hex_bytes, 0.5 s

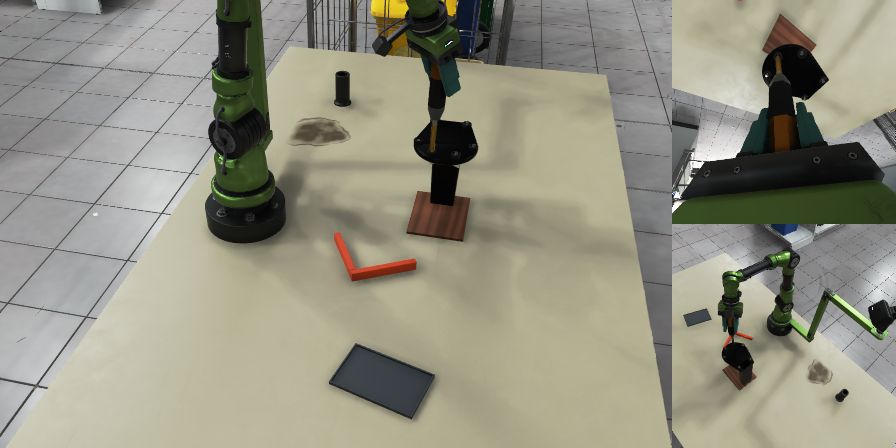R 191 553 1135, 31 93 19, -50 -1 87, 35. Camera 898, 0 61 79, 100 1 0

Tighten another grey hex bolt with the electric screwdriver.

8038107FE800800800FC2
